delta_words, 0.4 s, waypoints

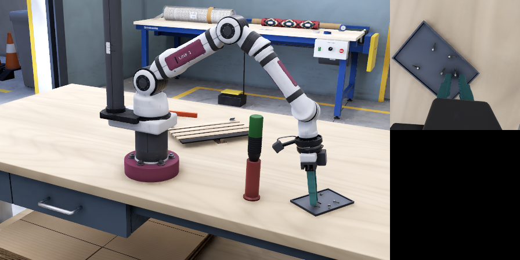R 327 573 1144, 16 98 -6, -35 0 -94, 13. Camera 600, 1 32 95, 100 -2 0

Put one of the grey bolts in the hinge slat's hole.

R right 1 down 5 near 1 ccw 4
